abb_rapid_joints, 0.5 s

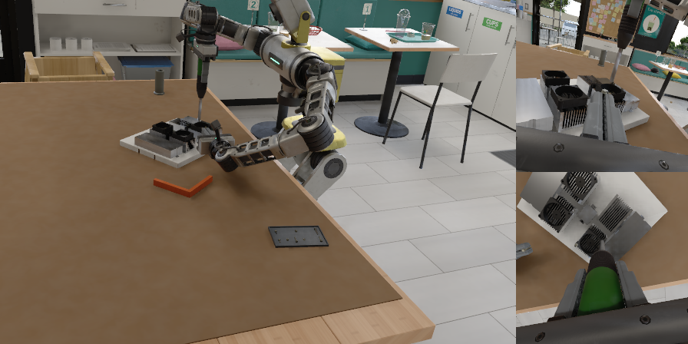R joints 106 31 -81 114 -72 99 -94, 348 -74 241, 2 1 -100, 0 -100 -1, 37. L joints 67 62 -102 102 8 51 -129, 380 99 109, 1 -100 1, -100 -1 0, 2. Torso joints 326. Base. Camera 946 1704 818, -39 -81 -44, -92 38 11
T_ROB_R: MoveAbsJ [105.7,30.5,-80.9,113.9,-71.7,99.2,-93.9], vmax, fine, tool0;
T_ROB_R: g_MoveTo 37.4;
T_ROB_L: MoveAbsJ [66.7,61.5,-102.1,101.9,7.9,50.5,-128.9], vmax, fine, tool0;
T_ROB_L: g_MoveTo 2.3;
Set_torso [325.6];
Set_base [0.0,0.0,0.0];

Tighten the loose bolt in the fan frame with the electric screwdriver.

T_ROB_R: MoveAbsJ [105.0,30.6,-81.6,114.2,-71.9,98.8,-94.0], vmax, fine, tool0;
T_ROB_R: g_MoveTo 0.1;
T_ROB_L: MoveAbsJ [66.8,61.5,-102.1,101.9,7.9,50.5,-128.7], vmax, fine, tool0;
T_ROB_L: g_MoveTo 4.9;
Set_base [-0.1,-0.1,0.0];
